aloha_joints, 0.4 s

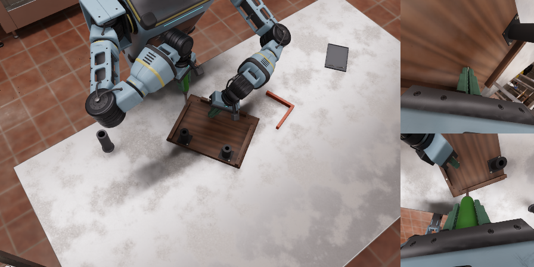R joints 116 35 -73 137 -85 101 -101, 332 -113 946, 5 3 -100, 40 -92 -1, 33. L joints 90 16 -73 94 -96 81 36, 423 -47 790, -28 -40 -88, -51 -71 48, 2. Torso joints 366. Base. Camera 986 -524 1961, -39 29 -88, 59 81 1
[1.567, 0.279, -1.275, 1.643, -1.669, 1.419, 0.631, 0.01, 2.026, 0.604, -1.282, 2.399, -1.489, 1.759, -1.760, 0.30, 0.366, 0.000, 0.000, 0.000]

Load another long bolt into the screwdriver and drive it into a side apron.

[1.555, 0.276, -1.288, 1.628, -1.685, 1.409, 0.622, 0.00, 2.027, 0.606, -1.277, 2.398, -1.489, 1.756, -1.764, 0.00, 0.365, 0.000, 0.000, 0.000]
